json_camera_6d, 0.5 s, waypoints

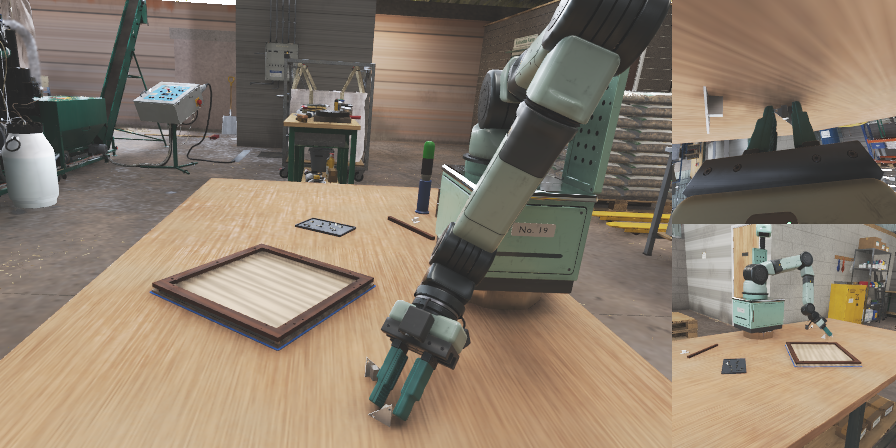R 69 223 578, -49 81 -32, 77 23 -59, 24. Camera 396, 5 -96 -29
{"arm": {"position": [0.069, 0.223, 0.578], "rotation": [0.405, 0.541, 0.737, 0.772, 0.230, -0.593], "gripper": 0.024}}

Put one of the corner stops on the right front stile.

{"arm": {"position": [0.069, 0.223, 0.578], "rotation": [0.406, 0.541, 0.737, 0.771, 0.230, -0.593], "gripper": 0.000}}
